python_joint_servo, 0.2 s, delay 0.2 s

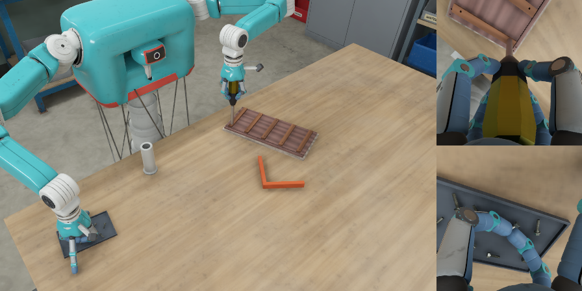R joints 53 77 -64 84 -92 73 -35, 468 -492 1, 0 0 -100, -58 -81 0, 0, tips 0 -6 110, 92 0 112, 0 6 110, -92 0 112. L joints 91 56 -76 121 -83 85 89, 378 158 152, 1 0 -100, 100 8 1, 26, tips 0 21 120, 21 0 121, 0 -18 120, -19 0 120. Torso joints 366. Base. Camera 1157 -585 903, -55 48 -68, 66 75 0
right.servo_j([0.922, 1.338, -1.115, 1.474, -1.607, 1.265, -0.614])
right.gripper.move(0.000)
right.move_thumb(0.000, -0.006, 0.110)
right.move_index(0.092, 0.000, 0.112)
right.move_middle(0.000, 0.006, 0.110)
right.move_ring(-0.092, 0.000, 0.112)
left.servo_j([1.586, 0.983, -1.326, 2.117, -1.450, 1.477, 1.546])
left.gripper.move(0.026)
left.move_thumb(0.000, 0.021, 0.120)
left.move_index(0.021, 0.000, 0.121)
left.move_middle(0.000, -0.018, 0.120)
left.move_ring(-0.019, 0.000, 0.120)
torso.move(0.366)
base.move(0.000, 0.000, 0.000)

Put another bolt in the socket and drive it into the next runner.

right.servo_j([0.922, 1.334, -1.116, 1.466, -1.606, 1.265, -0.619])
right.move_thumb(0.000, -0.001, 0.108)
right.move_index(0.085, 0.000, 0.117)
right.move_middle(0.000, 0.000, 0.107)
right.move_ring(-0.084, 0.000, 0.118)
left.servo_j([1.578, 0.981, -1.333, 2.116, -1.460, 1.471, 1.544])
left.gripper.move(0.012)
left.move_thumb(0.001, -0.002, 0.106)
left.move_index(-0.018, 0.003, 0.090)
left.move_middle(0.006, 0.015, 0.095)
left.move_ring(0.014, 0.003, 0.095)
